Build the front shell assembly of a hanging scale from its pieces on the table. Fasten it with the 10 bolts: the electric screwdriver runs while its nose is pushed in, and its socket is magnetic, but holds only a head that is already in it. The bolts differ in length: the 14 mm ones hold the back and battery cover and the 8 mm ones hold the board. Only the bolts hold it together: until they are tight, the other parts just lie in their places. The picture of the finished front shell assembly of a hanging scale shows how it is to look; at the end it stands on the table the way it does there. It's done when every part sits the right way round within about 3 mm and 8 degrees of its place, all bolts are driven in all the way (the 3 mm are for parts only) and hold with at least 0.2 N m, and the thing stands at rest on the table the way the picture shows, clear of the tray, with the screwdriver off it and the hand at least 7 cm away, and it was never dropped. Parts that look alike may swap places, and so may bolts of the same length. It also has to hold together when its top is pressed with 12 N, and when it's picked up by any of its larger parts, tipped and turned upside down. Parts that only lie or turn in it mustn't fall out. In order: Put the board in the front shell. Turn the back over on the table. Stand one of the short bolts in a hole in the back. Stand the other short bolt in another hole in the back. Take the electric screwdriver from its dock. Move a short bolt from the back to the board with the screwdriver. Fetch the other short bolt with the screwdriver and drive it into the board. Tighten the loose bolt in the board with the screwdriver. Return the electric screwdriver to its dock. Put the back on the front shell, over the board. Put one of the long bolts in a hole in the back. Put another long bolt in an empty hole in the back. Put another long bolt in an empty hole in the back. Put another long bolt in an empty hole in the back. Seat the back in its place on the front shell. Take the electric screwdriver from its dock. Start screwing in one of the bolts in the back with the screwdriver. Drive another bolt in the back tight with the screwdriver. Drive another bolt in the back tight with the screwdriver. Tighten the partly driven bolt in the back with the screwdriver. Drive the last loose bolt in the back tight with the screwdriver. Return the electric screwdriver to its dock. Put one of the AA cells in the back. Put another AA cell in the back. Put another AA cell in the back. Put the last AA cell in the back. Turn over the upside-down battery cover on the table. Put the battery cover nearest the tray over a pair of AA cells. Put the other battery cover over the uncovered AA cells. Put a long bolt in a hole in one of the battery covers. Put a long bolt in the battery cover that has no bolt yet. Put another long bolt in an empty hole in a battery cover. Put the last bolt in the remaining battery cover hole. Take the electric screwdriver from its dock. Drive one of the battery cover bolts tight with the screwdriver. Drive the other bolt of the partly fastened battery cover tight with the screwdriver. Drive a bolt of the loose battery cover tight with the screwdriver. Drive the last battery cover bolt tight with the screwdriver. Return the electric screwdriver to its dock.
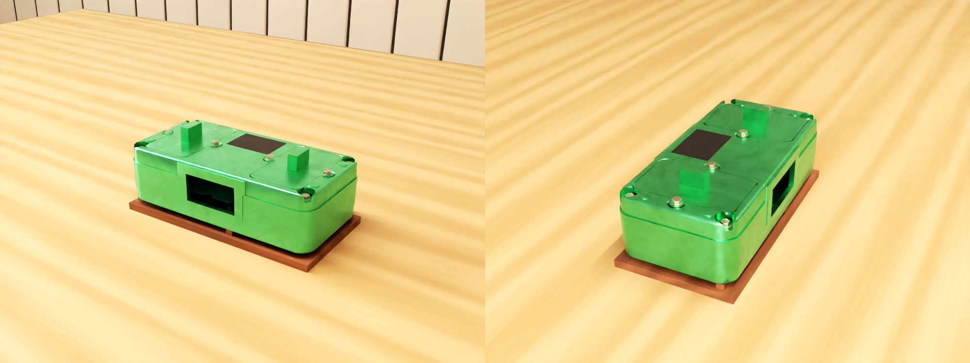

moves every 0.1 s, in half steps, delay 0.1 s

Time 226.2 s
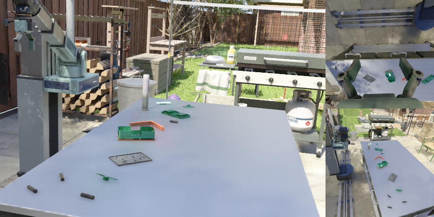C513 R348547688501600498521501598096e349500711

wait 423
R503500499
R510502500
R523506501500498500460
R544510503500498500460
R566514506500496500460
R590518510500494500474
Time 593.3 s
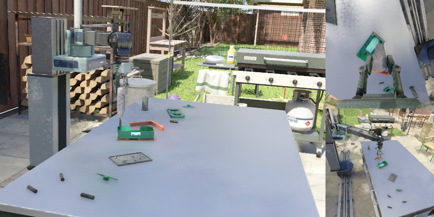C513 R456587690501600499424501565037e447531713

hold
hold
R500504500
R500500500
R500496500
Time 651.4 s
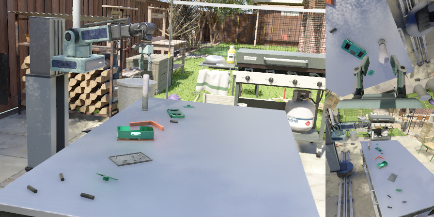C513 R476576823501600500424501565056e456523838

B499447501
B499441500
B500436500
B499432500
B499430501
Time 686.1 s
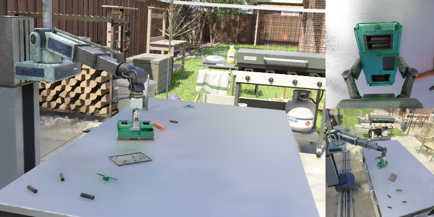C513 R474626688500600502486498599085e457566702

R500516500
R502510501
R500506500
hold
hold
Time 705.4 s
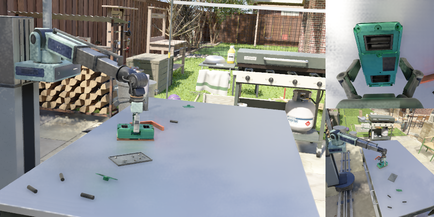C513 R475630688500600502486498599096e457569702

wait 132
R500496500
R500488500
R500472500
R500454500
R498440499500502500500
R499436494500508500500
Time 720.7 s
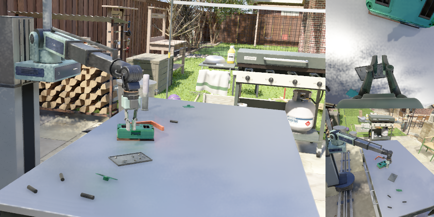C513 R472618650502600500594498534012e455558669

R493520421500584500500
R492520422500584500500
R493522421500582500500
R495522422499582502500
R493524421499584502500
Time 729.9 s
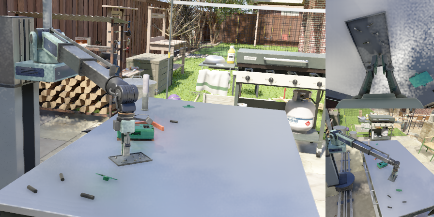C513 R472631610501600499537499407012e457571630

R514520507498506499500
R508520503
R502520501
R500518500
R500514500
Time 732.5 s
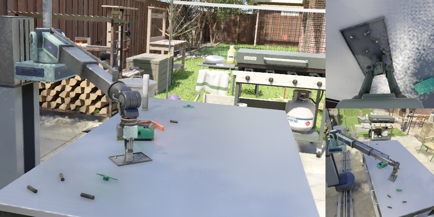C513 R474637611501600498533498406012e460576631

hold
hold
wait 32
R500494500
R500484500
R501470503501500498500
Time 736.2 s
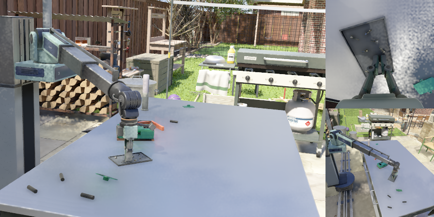C513 R474637611501600498533498406006e460576631

R499458509502502497500
R493456524505502489500
R489458545507502478500
R481460571509504465500
R478462594511506455500
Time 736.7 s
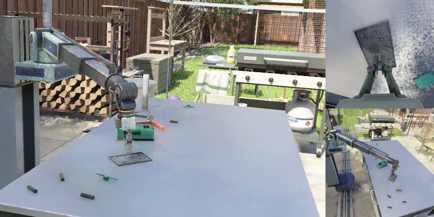C513 R473629616509600501532499405006e456569634

R473464612514506447500
R470468620515506442500
R468470626516506441500
R468470626515508438500
R467470627515508438500
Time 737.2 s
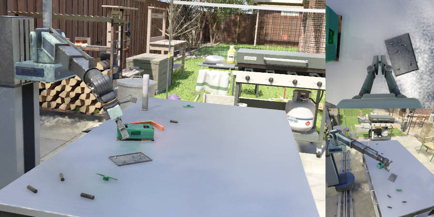C513 R467621639545589510527497404006e431567652

R465474626514508437500
R465474626514506437500
R465476626512506436500
R467476625511506437500
R467478625509508436500
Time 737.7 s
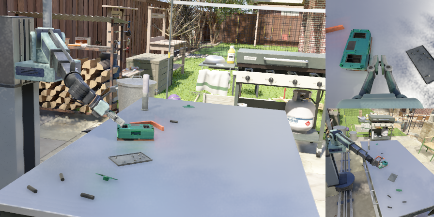C513 R459616666580558514520496402006e405575676

R469482617509506441500
R472488606507506447500
R476498585506504456500
R481510567505504467500
R488522543503502478500
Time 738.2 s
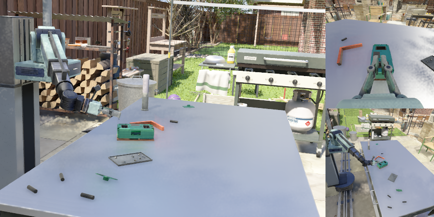C513 R453614688597523512513495401006e389589700

R495530525
R499532512
R501528506
R502520501
R500514500
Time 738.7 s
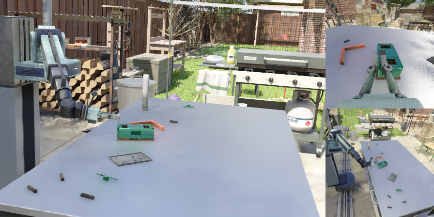C513 R452619692598516511512495401006e387598705

hold
hold
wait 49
R500502500
R501506503
R501508506
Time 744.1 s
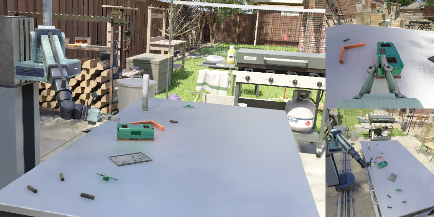C513 R452621692598516512513495401006e387600705

hold
R501504503
R501504503
hold
R500504500
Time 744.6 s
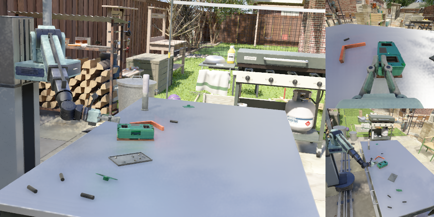C513 R452622693598516512513495401006e387601706

R500504500
hold
R500504500
R500504500
hold
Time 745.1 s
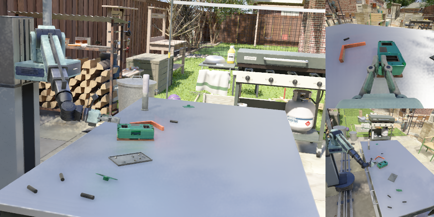C513 R452623693598516512513495401006e387601706

R500504500
hold
hold
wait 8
R500500500501500498515
R500500500501500498505
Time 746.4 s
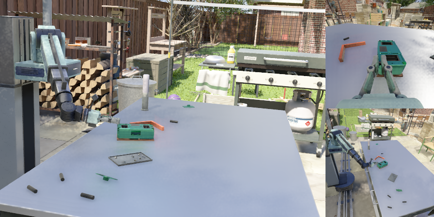C513 R452623693598516512513495401006e387602706

hold
hold
hold
hold
hold
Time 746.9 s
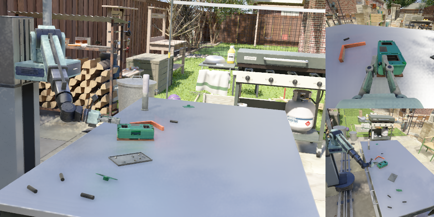C513 R452623693598516512512495401011e387602706

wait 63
R500492500
R501482498
R499468497499500502500
R500462493499500504500
R502466479498502511500
R504474462498502518500
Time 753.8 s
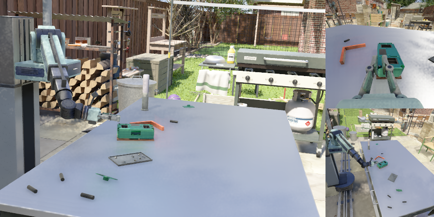C513 R452619693598516512513495401011e387598706

R508488438498504528500
R511498416497506537500
R513508395498506547500
R514514379496508553500
R514518372495508557500
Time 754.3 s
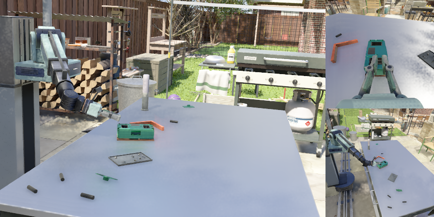C513 R454617680593536509511496401011e391587695

R515520370496508560500
R515522370496508560500
R515522370496508560500
R512524371496508560500
R512524371499508559500
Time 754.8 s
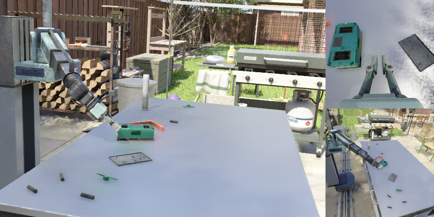C513 R457621653570571503508497400011e407575673

R512524371499508559500
R514524372499508559500
R512524378499508559500
R512520385499508555500
R509518400499506548500
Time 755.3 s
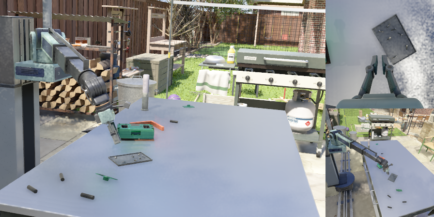C513 R461626626535594500504498400011e429569648

R507516415499506540500
R506512434500504532500
R506510451500502524500
R505506465500502517500
R502504475499502512500
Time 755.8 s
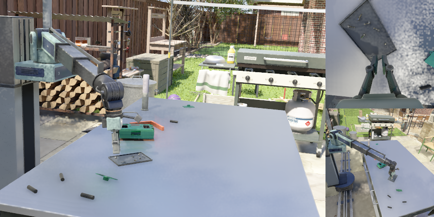C513 R462629609507600499500499400011e446569631

R501502484500502507500
R500502490499500504500
R501502496501500503500
hold
hold
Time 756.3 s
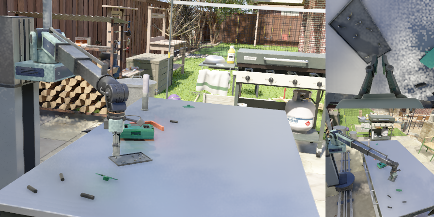C513 R463630606501600499500499400011e449570627

R500500500
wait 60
R507502500
R517506500
R529512500
R534518499
R527522499
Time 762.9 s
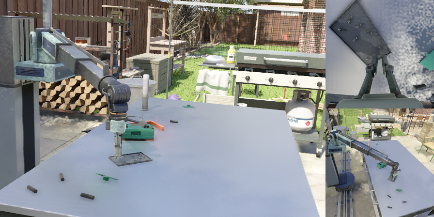C513 R465631606501600499500499400011e452571627

R517524500
R507524500
R502522501
R502518501
hold
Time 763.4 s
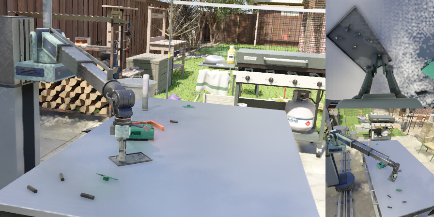C513 R469636605501600499500499400011e455575626

R500506500
hold
hold
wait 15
R500500500500500500489
hold
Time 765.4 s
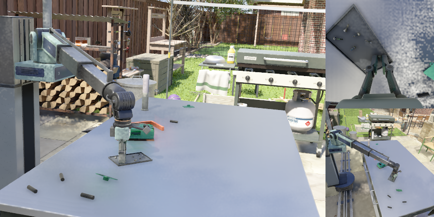C513 R469637606501600499500499400011e455576626

hold
hold
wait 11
R499498502
R498494503
R496494507
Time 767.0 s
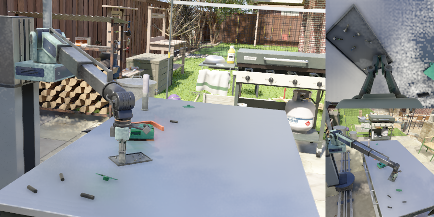C513 R469637606501600499500499400006e455576626

R494496513
R494500513
R495502511
R496504507
R496504502500500500514
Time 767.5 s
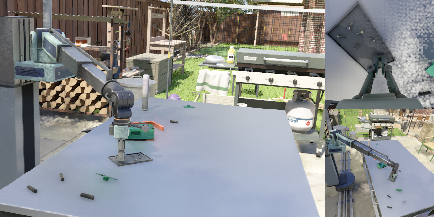C513 R468636608501600499500499400006e454575628

R497504501500500500505
hold
hold
R503500499
R510500500
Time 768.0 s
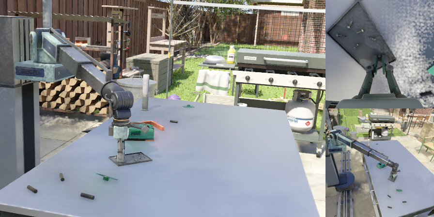C513 R467637608501600499500499400011e453576629

R517498500
R522498500
R522498500
R517500500
R512500501
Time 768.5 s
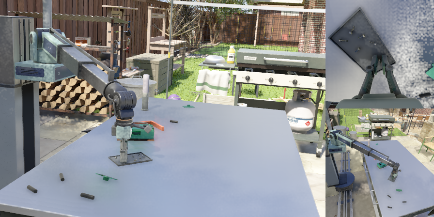C513 R470637608501600499500499400011e456576629

R506502499
hold
R500502500
hold
hold
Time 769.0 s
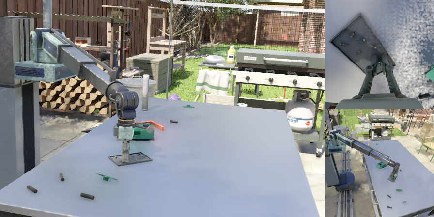C513 R472637608501600499500499400011e458576628

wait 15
R500500500500498500500
R500500500500492500500
R500500500500486500500
R501500503500480500500
R501500503500480500500
R501500503500484500500
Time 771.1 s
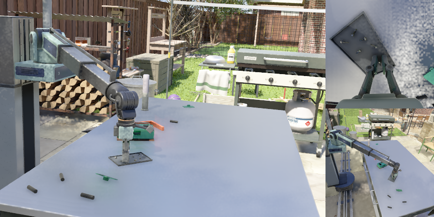C513 R472637608501600499506499400011e458576629

hold
hold
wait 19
R500500500500500500489
hold
hold
